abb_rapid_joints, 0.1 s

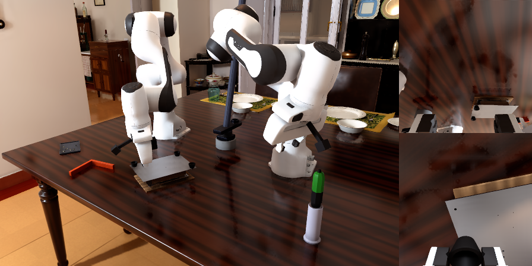R joints 37 25 0 116 5 41 -113, 529 2 124, -7 2 -100, -56 -83 3, 27. L joints 71 51 -110 136 52 92 5, 435 510 277, -8 -31 -95, 95 -31 2, 50. Camera 1250 855 632, -73 -59 -35, -63 78 -2
T_ROB_R: MoveAbsJ [37.2,25.4,-0.1,116.0,4.9,41.3,-112.7], vmax, fine, tool0;
T_ROB_R: g_MoveTo 26.8;
T_ROB_L: MoveAbsJ [70.7,51.1,-109.5,136.3,52.4,92.3,4.8], vmax, fine, tool0;
T_ROB_L: g_MoveTo 49.8;

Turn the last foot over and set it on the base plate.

T_ROB_R: MoveAbsJ [38.9,28.9,-0.9,115.3,0.7,36.0,-112.6], vmax, fine, tool0;
T_ROB_R: g_MoveTo 24.2;
T_ROB_L: MoveAbsJ [68.7,55.1,-109.8,137.8,53.4,83.5,2.9], vmax, fine, tool0;
